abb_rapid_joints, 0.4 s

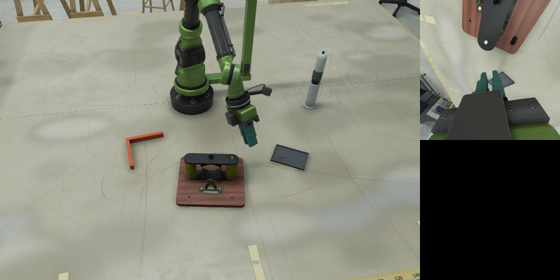R joints -19 8 -4 124 14 35 58, 373 136 894, 29 26 -92, -88 -29 -36, 13. Camera 1078 -95 1652, -69 11 -72, 15 99 0
MoveAbsJ [-18.6,7.8,-4.4,123.7,13.6,34.5,58.0], vmax, fine, tool0;
g_MoveTo 13.1;

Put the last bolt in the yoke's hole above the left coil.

MoveAbsJ [-9.0,9.1,3.0,131.5,62.0,30.9,33.0], vmax, fine, tool0;
g_MoveTo 16.1;
